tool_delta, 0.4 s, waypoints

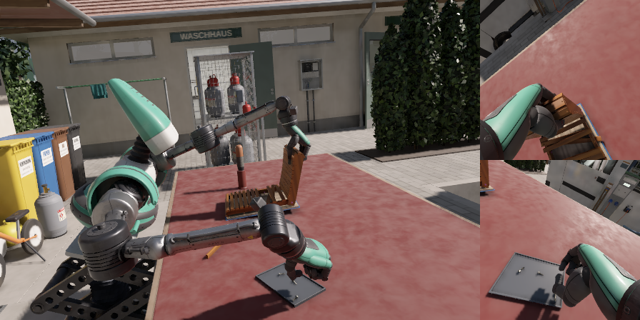R 105 438 669, -12 95 29, 92 0 38, 0, tips 18 36 107, 18 58 108, 6 44 74, -10 40 66, -22 40 59. L 171 299 1169, -39 91 -15, -91 -41 -9, 0, tips 8 -36 122, 21 -51 122, 4 -50 121, -12 -53 120, -27 -69 109. Base. Camera 481, -2 22 97, 100 9 0

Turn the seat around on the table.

R500500500500500500499t500500500i500500501m500500500r500500499l500500500 L500501499500499500501t508463481i499510496m501514491r500500500l500500500 B500500500
